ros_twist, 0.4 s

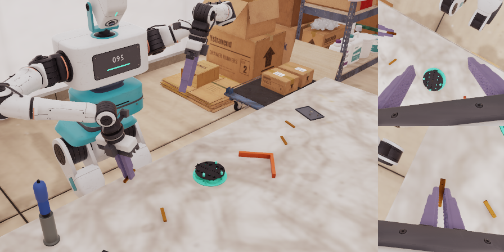R 426 -170 79, 0 23 -97, 95 31 7, 10. L 366 138 287, 0 -30 -95, -59 77 -24, 110. Base. Camera 1354 -753 911, -63 58 -51, 67 74 1

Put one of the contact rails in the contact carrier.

right_twist: {linear: {x: 0.023, y: 0.178, z: 0.051}, angular: {x: 0.58, y: -0.47, z: 1.27}}
right_gripper: {position: 0.007}
left_twist: {linear: {x: 0.101, y: -0.116, z: -0.152}, angular: {x: -0.58, y: 0.49, z: 1.04}}
left_gripper: {position: 0.098}
cmd_vel: {linear: {x: 0.000, y: 0.000}, angular: {z: 0.000}}
